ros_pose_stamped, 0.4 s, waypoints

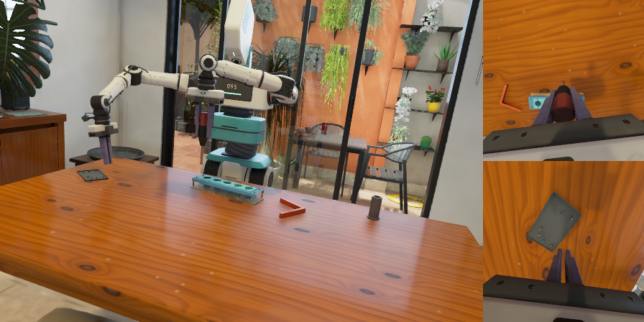R 477 -428 71, -3 15 -99, -100 6 4, 8. L 518 50 271, -1 1 -100, 2 -100 -1, 34. Base. Camera 1725 634 500, -92 -32 -23, -35 93 10
right_pose: {position: {x: 0.4767, y: -0.4279, z: 0.0706}, orientation: {x: -0.683, y: 0.726, z: 0.066, w: 0.043}}
right_gripper: {position: 0.0080}
left_pose: {position: {x: 0.5182, y: 0.0502, z: 0.2707}, orientation: {x: -1.000, y: -0.012, z: 0.007, w: 0.003}}
left_gripper: {position: 0.0342}
base: {forward: 0.0000, left: 0.0000, turn_left: 0.000}

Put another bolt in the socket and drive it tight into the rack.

right_pose: {position: {x: 0.4916, y: -0.5023, z: 0.0572}, orientation: {x: -0.481, y: 0.877, z: 0.009, w: 0.002}}
right_gripper: {position: 0.0090}
left_pose: {position: {x: 0.5181, y: 0.0500, z: 0.2714}, orientation: {x: -1.000, y: -0.012, z: 0.007, w: 0.002}}
left_gripper: {position: 0.0000}
base: {forward: -0.0001, left: 0.0000, turn_left: 0.000}
